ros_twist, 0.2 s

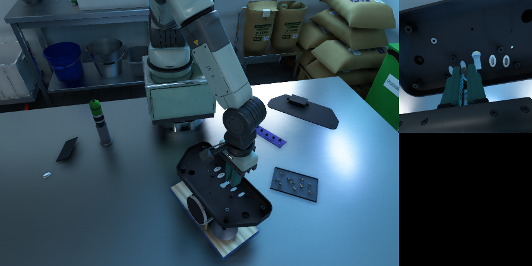R 465 76 916, 0 -1 -100, -92 -40 1, 11. Camera 883 -113 1517, -70 16 -69, 20 98 2

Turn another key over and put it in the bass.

twist: {linear: {x: 0.000, y: 0.007, z: -0.010}, angular: {x: 0.01, y: -0.02, z: 0.04}}
gripper: {position: 0.008}
